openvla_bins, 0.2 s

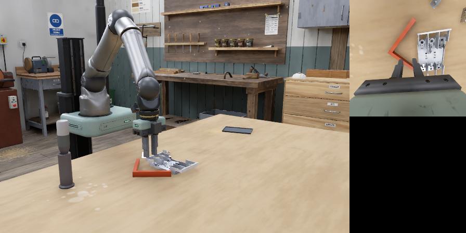R -85 126 1077, 1 98 21, 70 -15 69, 25. Base. Camera 430, 0 -98 -22

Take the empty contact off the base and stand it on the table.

134 130 127 131 130 131 58 128 128 128
